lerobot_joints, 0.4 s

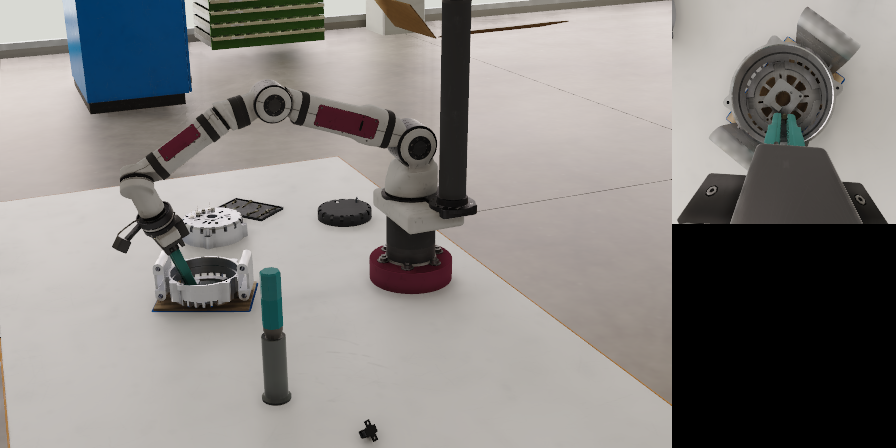R joints 3 63 59 -38 93 144, 449 -62 811, -35 -15 -93, -17 98 -10, 8. Camera 748 1583 1561, -32 -87 -36, -93 36 -2
{"j1.pos": 2.6, "j2.pos": 63.0, "j3.pos": 59.3, "j4.pos": -38.0, "j5.pos": 93.4, "j6.pos": 144.2, "grip.pos": 10}

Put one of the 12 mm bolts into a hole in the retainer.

{"j1.pos": 2.9, "j2.pos": 63.4, "j3.pos": 58.7, "j4.pos": -37.7, "j5.pos": 93.7, "j6.pos": 143.6, "grip.pos": 0}
